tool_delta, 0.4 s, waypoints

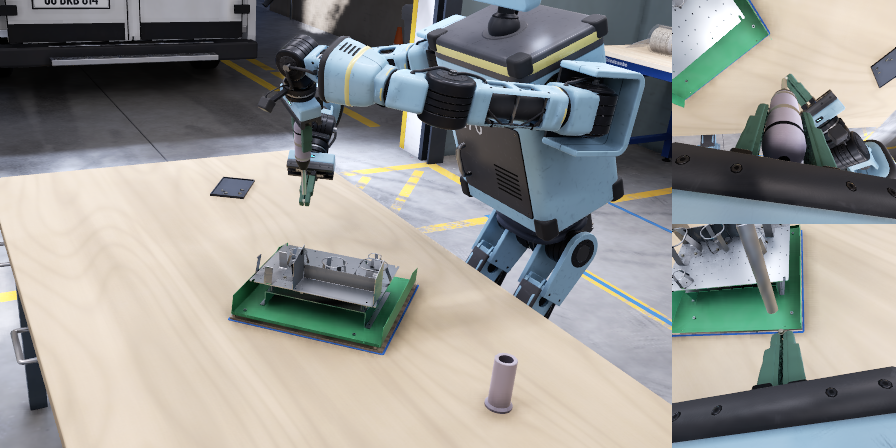R -33 657 1690, -10 66 -75, -99 -1 13, 2. L -43 487 1606, 7 93 37, -44 -30 84, 36. Base. Camera 1546, 2 39 92, 100 -6 0

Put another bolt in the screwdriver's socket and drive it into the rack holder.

R500499500500500500498 L501505511500500500464
